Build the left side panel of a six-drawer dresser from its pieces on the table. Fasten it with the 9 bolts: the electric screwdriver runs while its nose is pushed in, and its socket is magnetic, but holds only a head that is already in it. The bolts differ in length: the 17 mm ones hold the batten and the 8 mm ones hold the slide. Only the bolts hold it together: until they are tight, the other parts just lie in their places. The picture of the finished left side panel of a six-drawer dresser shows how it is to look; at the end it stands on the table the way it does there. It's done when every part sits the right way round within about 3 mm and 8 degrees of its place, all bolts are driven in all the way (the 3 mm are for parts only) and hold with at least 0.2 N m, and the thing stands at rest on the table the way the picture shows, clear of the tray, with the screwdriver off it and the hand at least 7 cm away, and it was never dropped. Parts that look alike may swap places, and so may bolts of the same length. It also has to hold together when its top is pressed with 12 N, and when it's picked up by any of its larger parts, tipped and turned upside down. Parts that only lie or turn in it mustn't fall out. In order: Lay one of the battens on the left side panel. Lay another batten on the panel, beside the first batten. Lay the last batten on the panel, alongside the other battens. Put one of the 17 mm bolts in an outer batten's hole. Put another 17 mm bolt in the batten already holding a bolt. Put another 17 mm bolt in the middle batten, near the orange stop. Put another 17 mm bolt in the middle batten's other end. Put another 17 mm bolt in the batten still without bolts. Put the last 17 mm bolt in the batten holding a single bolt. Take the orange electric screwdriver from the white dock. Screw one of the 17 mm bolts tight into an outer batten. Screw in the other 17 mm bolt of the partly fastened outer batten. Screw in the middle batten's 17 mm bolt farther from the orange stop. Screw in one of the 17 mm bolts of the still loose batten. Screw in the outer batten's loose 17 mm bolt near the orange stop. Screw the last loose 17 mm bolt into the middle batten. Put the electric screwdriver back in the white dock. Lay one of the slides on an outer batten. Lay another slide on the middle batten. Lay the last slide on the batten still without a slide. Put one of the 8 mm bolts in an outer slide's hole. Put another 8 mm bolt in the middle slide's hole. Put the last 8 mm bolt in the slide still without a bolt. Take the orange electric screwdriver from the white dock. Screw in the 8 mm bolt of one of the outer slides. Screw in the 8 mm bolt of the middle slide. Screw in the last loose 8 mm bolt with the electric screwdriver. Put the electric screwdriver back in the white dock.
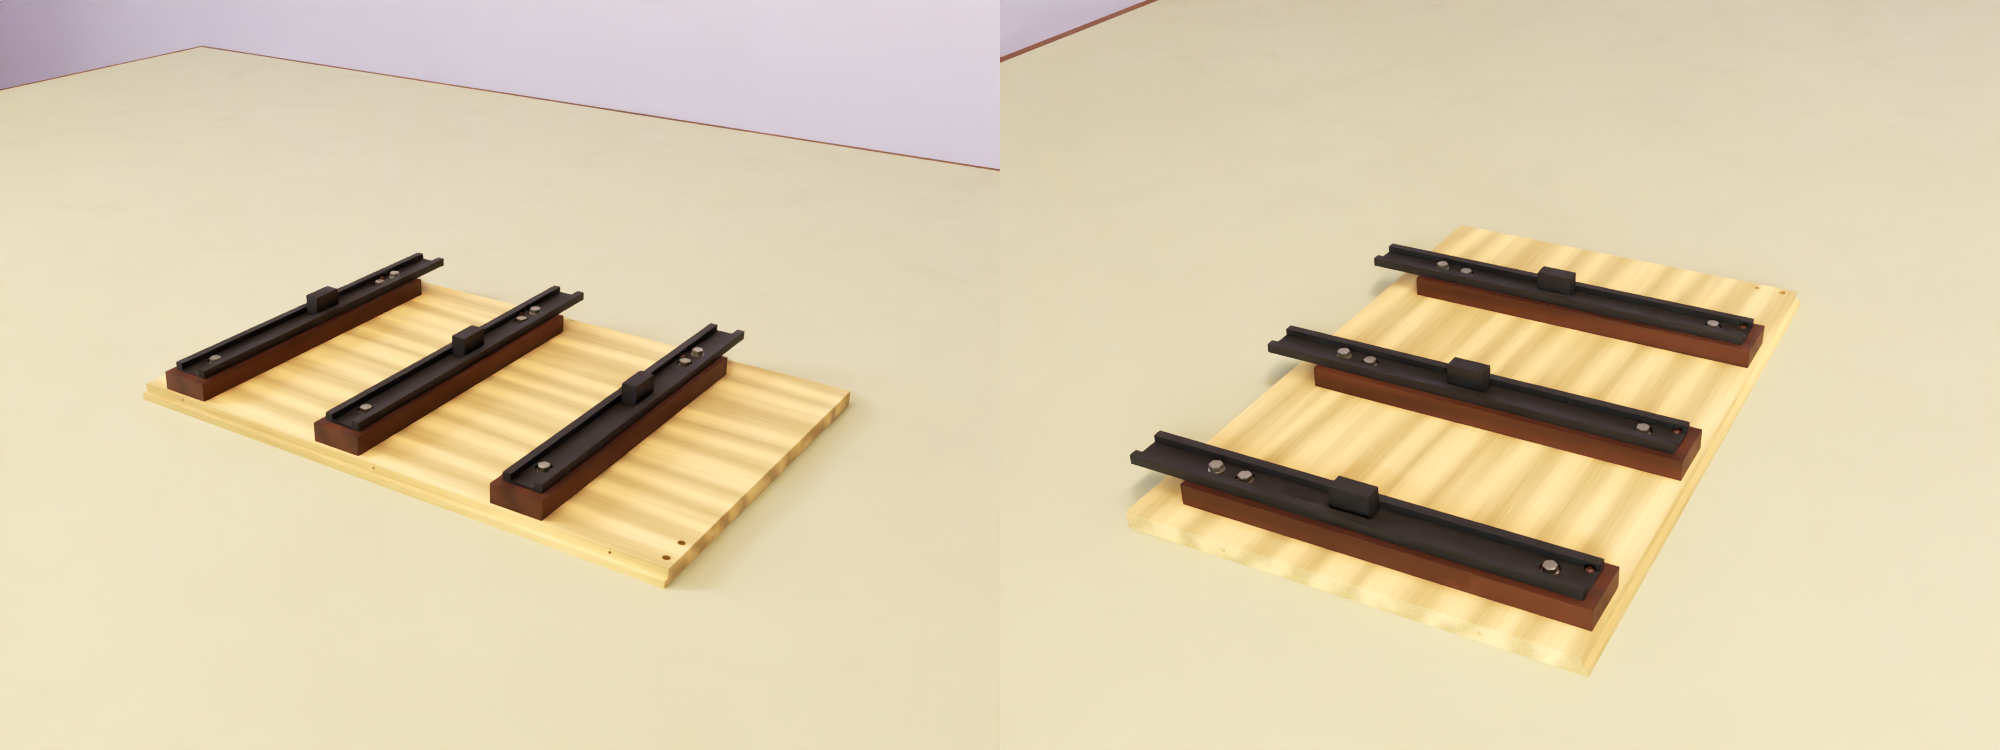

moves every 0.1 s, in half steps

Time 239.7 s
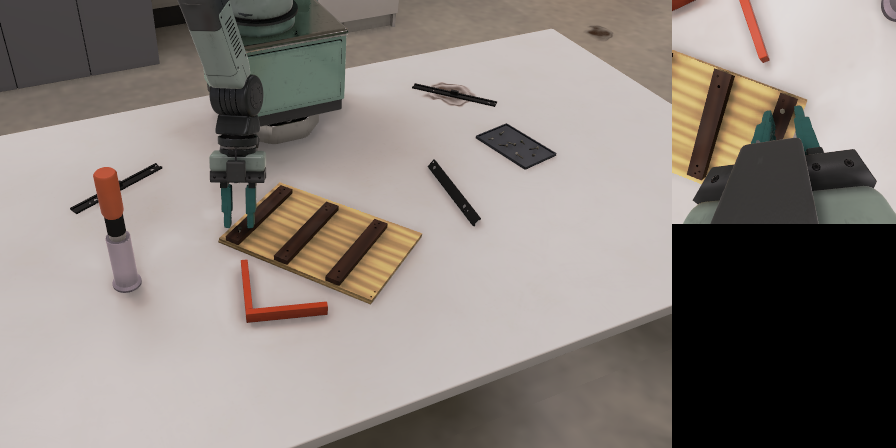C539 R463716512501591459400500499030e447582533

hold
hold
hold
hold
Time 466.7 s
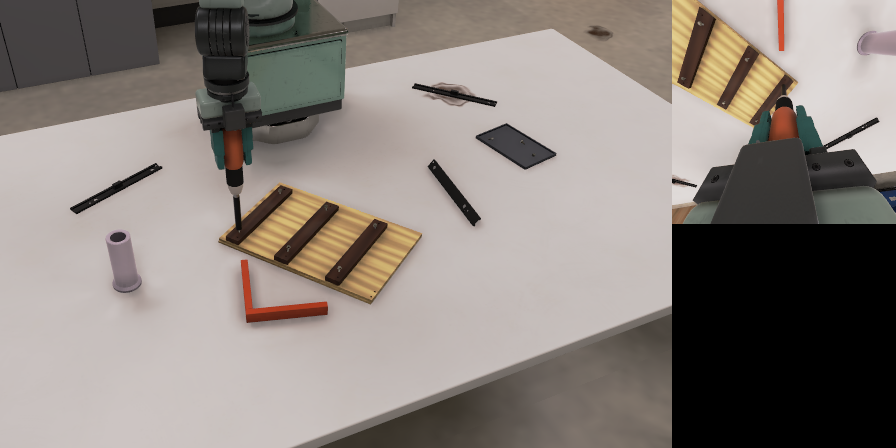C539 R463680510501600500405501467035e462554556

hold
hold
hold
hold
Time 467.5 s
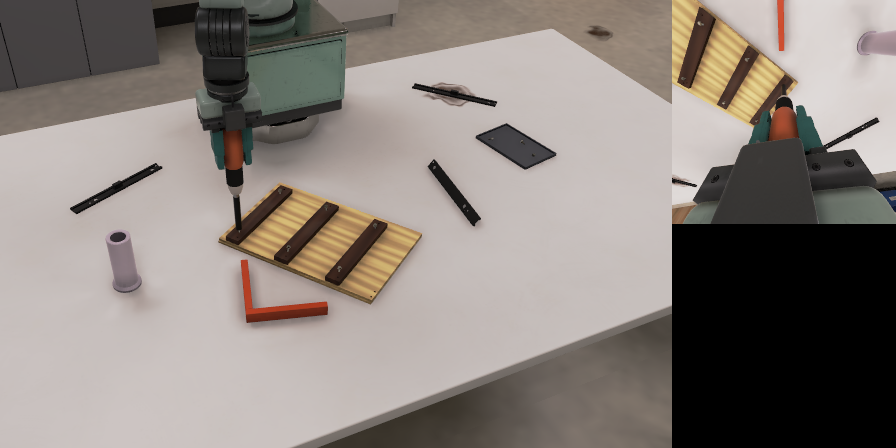C539 R463680510501600500405501467035e462554556

hold
hold
hold
hold
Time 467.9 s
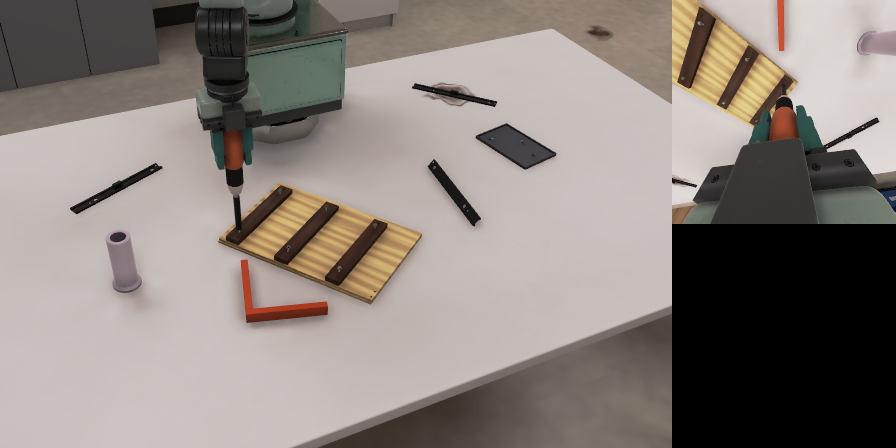C539 R463680510501600500405501467035e462554556

hold
hold
hold
hold
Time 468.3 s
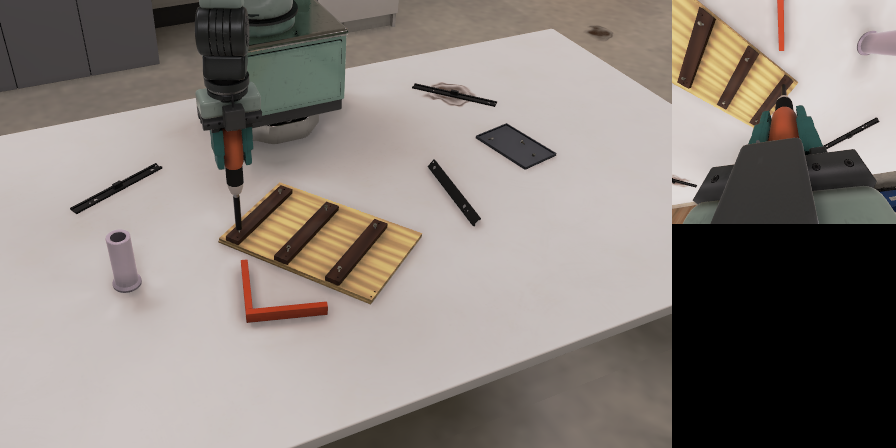C539 R463680510501600500405501467035e462554556

hold
hold
hold
hold
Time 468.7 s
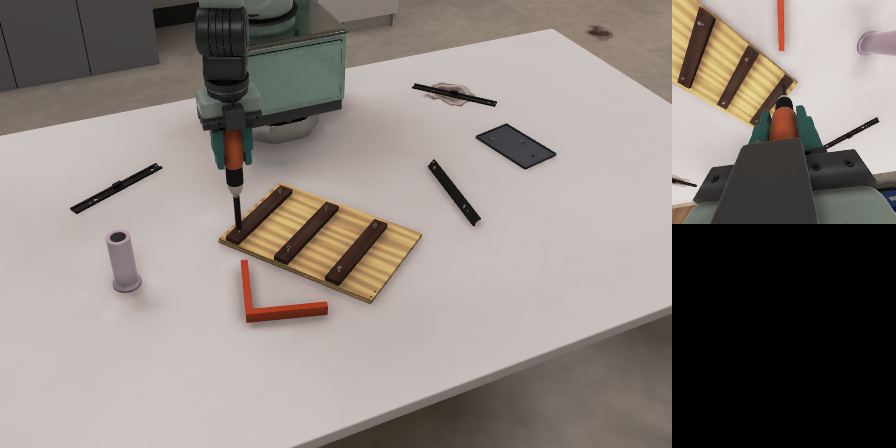C539 R463680510501600500405501467035e462554556

hold
hold
hold
hold
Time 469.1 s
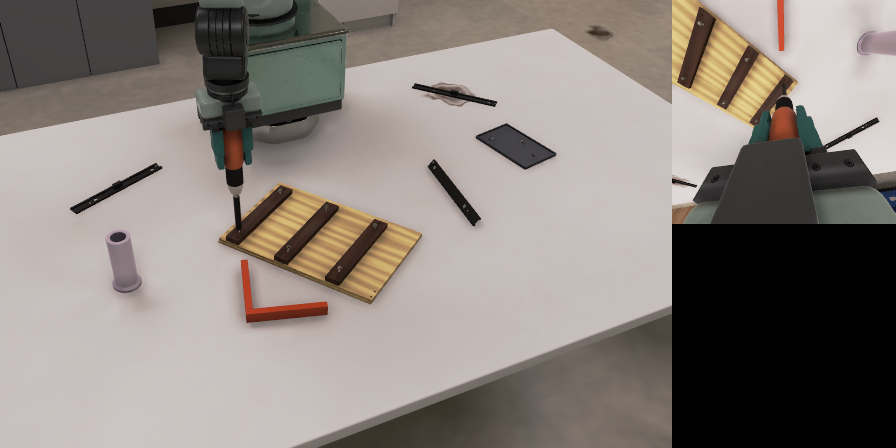C539 R463680510501600500405501467035e462554556

hold
hold
hold
hold
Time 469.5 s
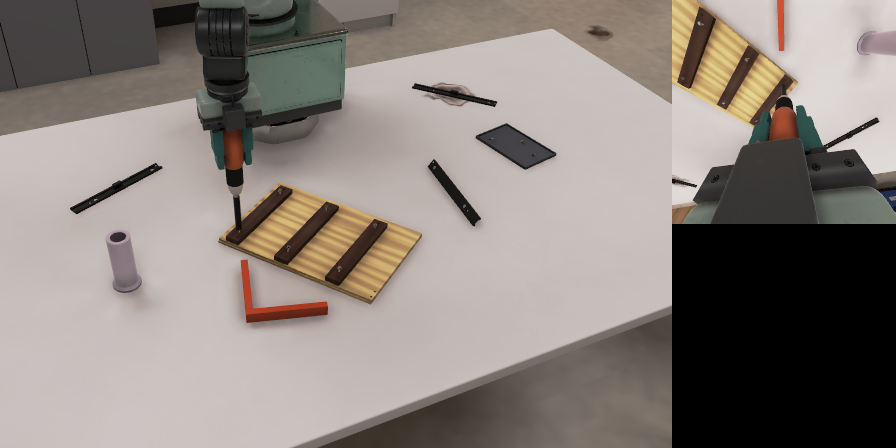C539 R463680510501600500405501467035e462554556

hold
hold
hold
hold
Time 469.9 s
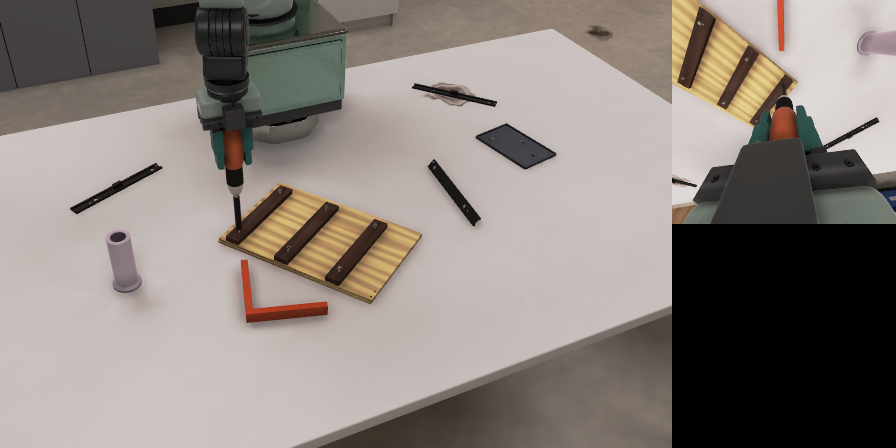C539 R463680510501600500405501467035e462554556

hold
hold
hold
hold
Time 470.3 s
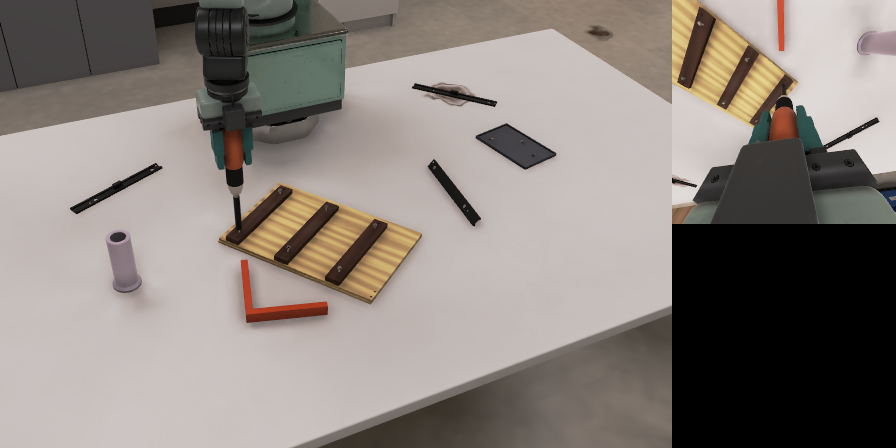C539 R463680510501600500405501467035e462554556

hold
hold
hold
hold
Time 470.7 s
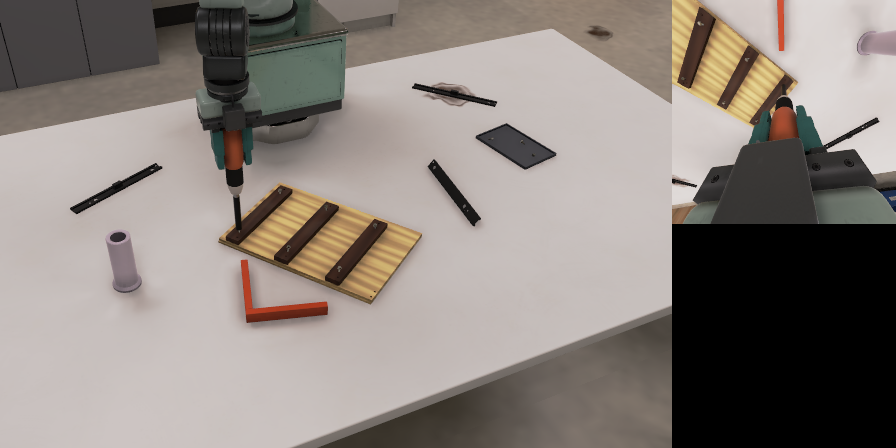C539 R463680510501600500405501467035e462554556

hold
hold
hold
hold
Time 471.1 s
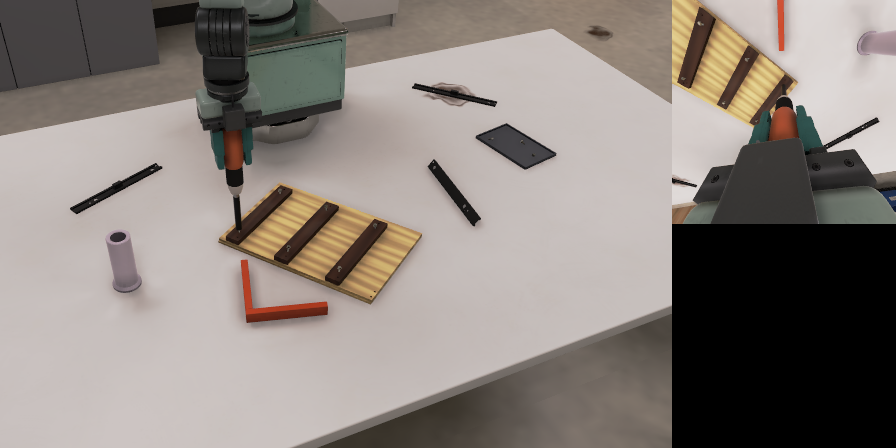C539 R463680510501600500405501467035e462554556

hold
hold
hold
hold
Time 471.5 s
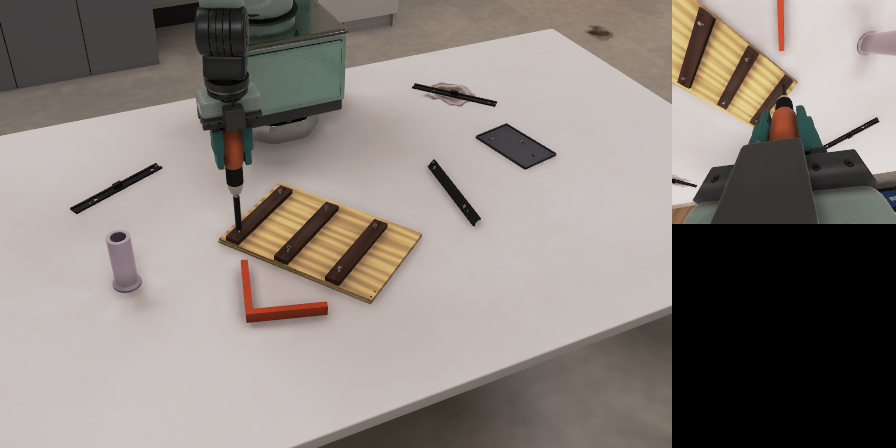C539 R463680510501600500405501467035e462554556

hold
hold
hold
hold
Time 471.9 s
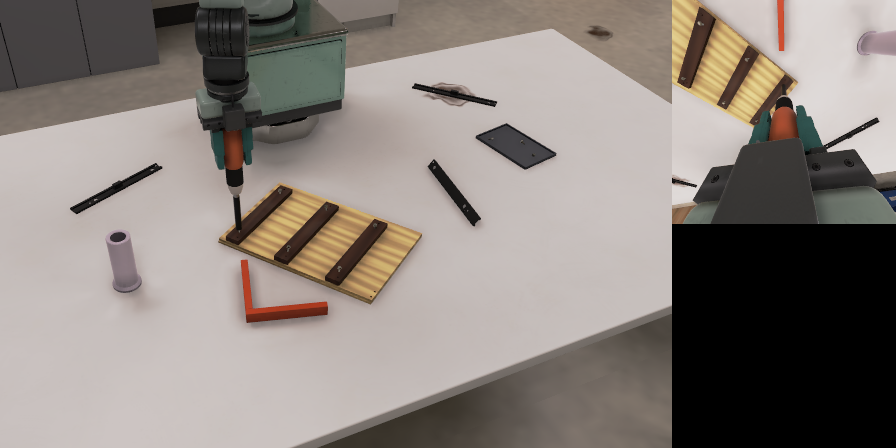C539 R463680510501600500405501467035e462554556

hold
hold
hold
hold
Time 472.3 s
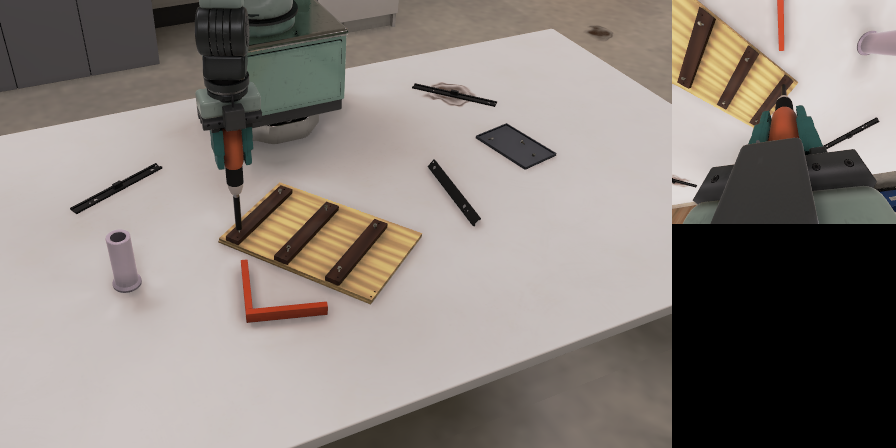C539 R463680510501600500405501467035e462554556

hold
hold
hold
hold
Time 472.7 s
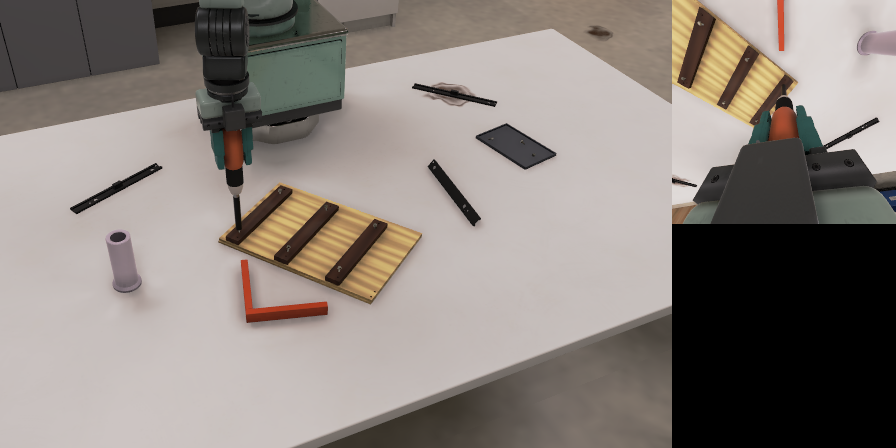C539 R463680510501600500405501467035e462554556

hold
hold
hold
hold
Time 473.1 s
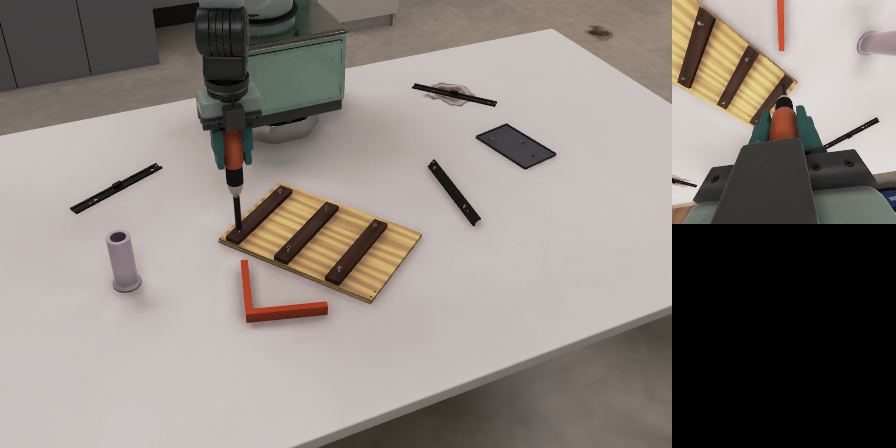C539 R463680510501600500405501467035e462554556

hold
hold
hold
hold
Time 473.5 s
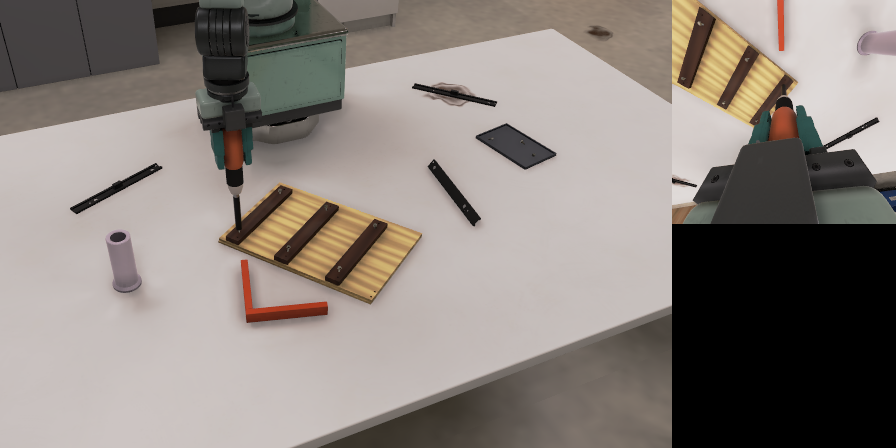C539 R463680510501600500405501467035e462554556

hold
hold
hold
hold
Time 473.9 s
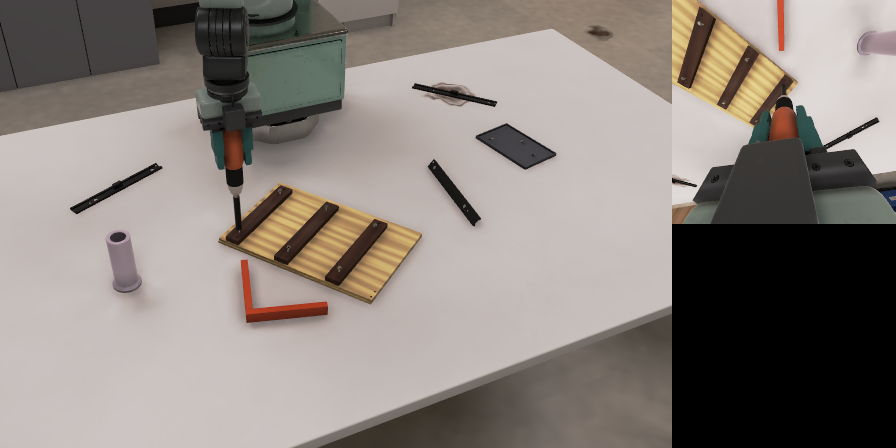C539 R463680510501600500405501467035e462554556

hold
hold
hold
hold
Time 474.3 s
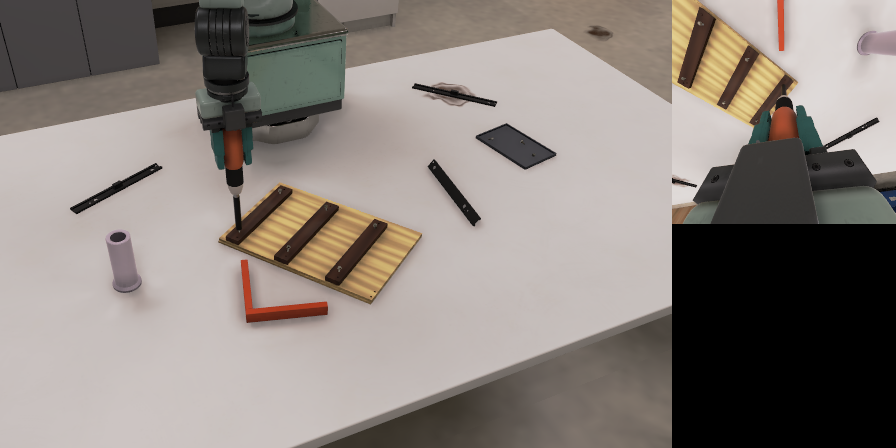C539 R463680510501600500405501467035e462554556

hold
hold
hold
hold
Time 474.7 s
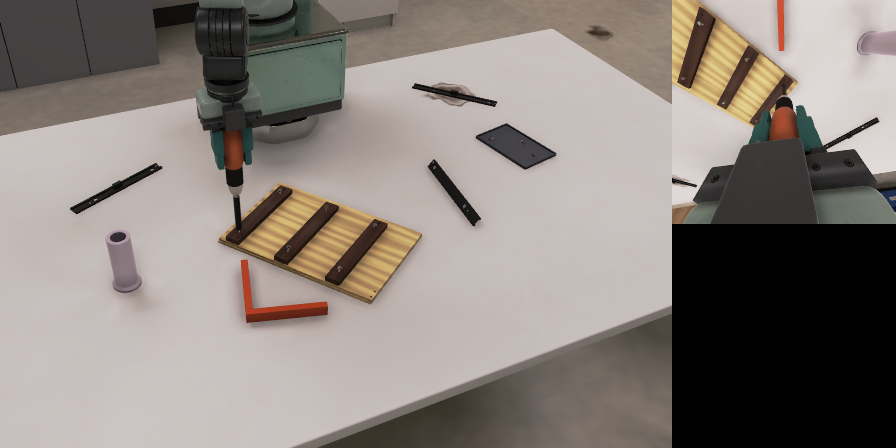C539 R463680510501600500405501467035e462554556

hold
hold
hold
hold
